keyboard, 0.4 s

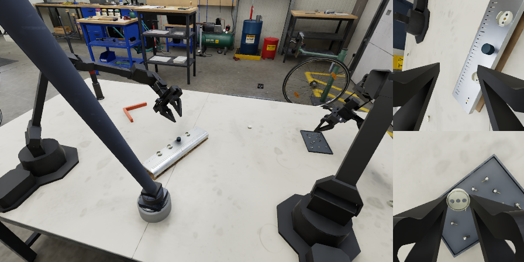R 518 503 675, -41 90 16, 67 18 72, 22. L -76 448 683, 54 55 -64, -62 78 14, 40. Camera 571, 0 60 80, 100 -1 0

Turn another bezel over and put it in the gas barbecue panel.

R> a87 r16 w13 i6 q6 j12 x1 L> d31 r23 w56 k9 q18 l21 x1
